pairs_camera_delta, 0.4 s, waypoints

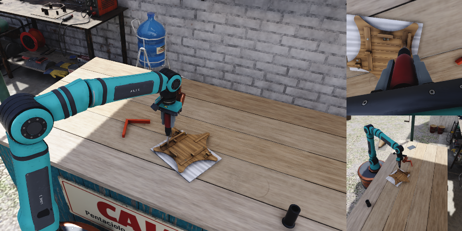R -23 34 1282, -2 80 60, -88 -30 37, 34. Base. Camera 1732, 2 -79 -61

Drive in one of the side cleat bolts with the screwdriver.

position x=+0 y=+2 z=+1 rotation rx=+0.1 ry=+0.0 rz=+0.1 grip=-10 | base forward=+0 left=+0 turn_left=+0.0
